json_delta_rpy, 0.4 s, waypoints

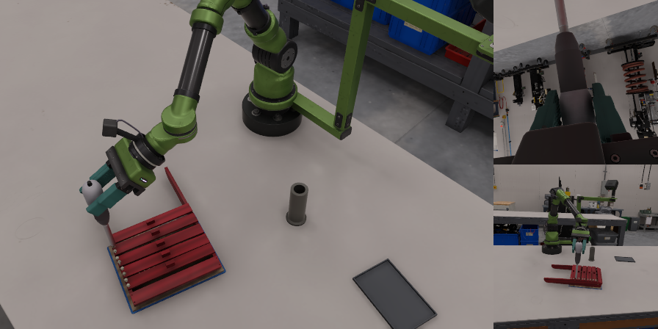R 580 113 209, 82 -23 -53, 25 97 -2, 40. Camera 744 731 910, -45 -51 -73, -75 67 0

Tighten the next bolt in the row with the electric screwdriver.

{"arm": {"position": {"x": 1.2, "y": -0.2, "z": -8.0}, "rotation": {"roll": 0.5, "pitch": -0.1, "yaw": 0.0}, "grip": 0.01}}
